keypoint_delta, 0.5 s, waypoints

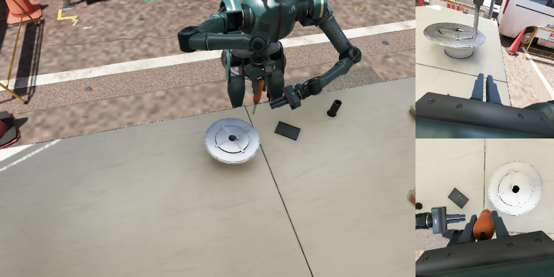R 217 858 833, 11 97 -23, -89 0 -45, 32. L 320 1046 911, -90 39 -21, -23 0 97, 7. Base. Camera 1914, 0 83 56, 100 0 0

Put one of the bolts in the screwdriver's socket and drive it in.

R421475465465500479520500513 L499447492575599524578601515
